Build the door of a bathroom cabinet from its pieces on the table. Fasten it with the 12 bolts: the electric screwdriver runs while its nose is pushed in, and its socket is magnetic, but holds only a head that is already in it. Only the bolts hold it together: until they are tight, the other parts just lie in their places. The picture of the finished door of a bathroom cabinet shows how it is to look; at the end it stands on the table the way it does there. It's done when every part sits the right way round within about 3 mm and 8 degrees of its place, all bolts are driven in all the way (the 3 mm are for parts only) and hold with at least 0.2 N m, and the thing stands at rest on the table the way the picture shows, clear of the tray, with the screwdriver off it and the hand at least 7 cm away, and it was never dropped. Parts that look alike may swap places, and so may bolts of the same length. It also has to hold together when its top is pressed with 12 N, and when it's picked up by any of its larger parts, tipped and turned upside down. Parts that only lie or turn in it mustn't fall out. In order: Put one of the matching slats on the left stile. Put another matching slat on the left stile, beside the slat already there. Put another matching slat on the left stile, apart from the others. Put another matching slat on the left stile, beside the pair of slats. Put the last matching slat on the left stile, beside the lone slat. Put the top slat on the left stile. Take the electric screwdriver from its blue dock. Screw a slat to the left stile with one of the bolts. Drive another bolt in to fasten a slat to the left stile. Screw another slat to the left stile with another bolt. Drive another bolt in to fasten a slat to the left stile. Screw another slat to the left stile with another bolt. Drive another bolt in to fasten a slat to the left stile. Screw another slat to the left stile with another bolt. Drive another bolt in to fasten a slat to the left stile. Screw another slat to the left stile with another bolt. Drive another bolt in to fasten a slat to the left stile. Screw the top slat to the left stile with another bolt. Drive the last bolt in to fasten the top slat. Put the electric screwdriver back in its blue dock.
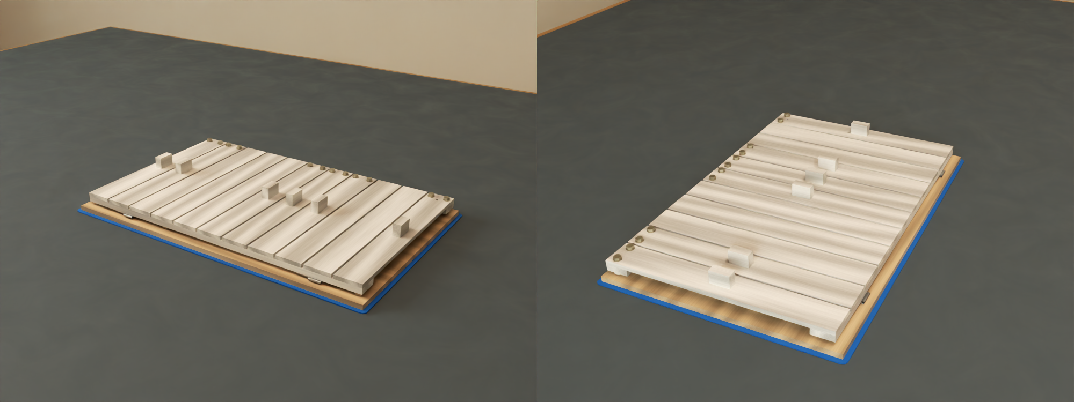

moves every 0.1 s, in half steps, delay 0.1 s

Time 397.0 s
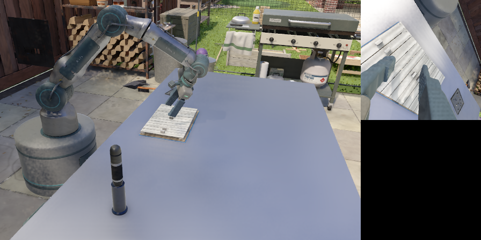C527 R490642561449582526479459589057e437547545

R466480392486464517500
R468480393485464516500
R469480391484466516500
R469480389483466515500
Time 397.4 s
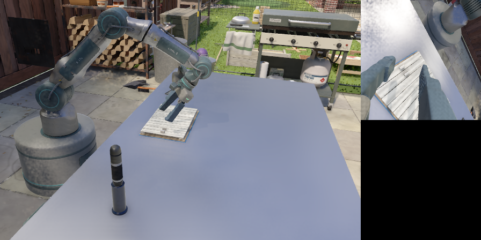C527 R484638539437577505462464585057e438548542

R467482386482464514500
R467482387481464513500
R466484387481464511500
R466484388480464510500
